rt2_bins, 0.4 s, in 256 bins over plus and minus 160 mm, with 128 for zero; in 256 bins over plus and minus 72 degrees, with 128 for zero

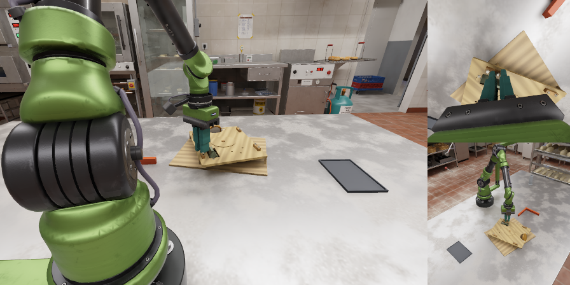R 343 -102 57, -1 -1 -100, 70 71 -1, 11. Camera -174 -122 314, 90 -2 -43, -3 -100 -1

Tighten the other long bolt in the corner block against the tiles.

0 130 130 129 129 128 187 224
